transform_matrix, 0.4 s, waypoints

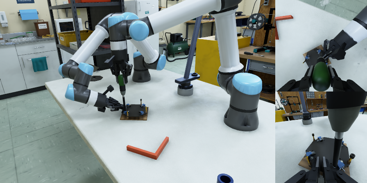R 466 -15 804, -85 28 -45, 34 94 -5, 7. L 465 8 969, 1 5 -100, 37 -93 -5, 36. Camera 917 860 1295, -50 -78 -38, -83 55 -5
right matrix: -0.412 0.339 -0.845 0.466 0.196 0.939 0.281 -0.015 0.890 -0.050 -0.454 0.804; gripper: 0.007
left matrix: 0.928 0.373 0.012 0.465 0.372 -0.927 0.054 0.008 0.032 -0.046 -0.998 0.969; gripper: 0.036

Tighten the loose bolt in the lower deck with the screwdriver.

right matrix: -0.418 0.342 -0.842 0.465 0.203 0.938 0.280 -0.016 0.886 -0.053 -0.462 0.799; gripper: 0.008
left matrix: 0.928 0.373 0.017 0.466 0.372 -0.927 0.044 0.008 0.032 -0.034 -0.999 0.963; gripper: 0.026
